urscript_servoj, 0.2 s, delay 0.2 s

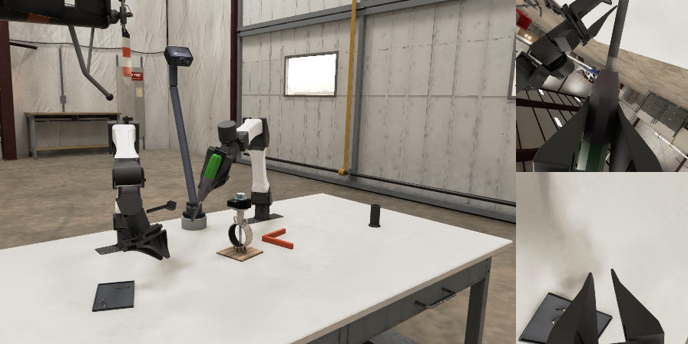R joints -19 13 103 52 71 47, 411 -329 84, 29 25 -92, 84 40 37, 23. L joints 54 19 82 7 88 22, 382 -179 250, 53 -79 -32, 70 62 -36, 30. Camera 1438 -815 511, -77 61 -17, 62 79 2
servoj([-0.3296, 0.2219, 1.8012, 0.9119, 1.2372, 0.8149]) # right
rq_move(177) # right
servoj([0.9391, 0.3350, 1.4282, 0.1307, 1.5334, 0.3820]) # left
rq_move(152) # left

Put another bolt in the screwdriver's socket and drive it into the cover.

servoj([-0.4177, 0.2961, 1.7688, 0.9535, 1.4112, 0.8905]) # right
servoj([0.9785, 0.4767, 1.3880, 0.0947, 1.5799, 0.5652]) # left
rq_move(186) # left
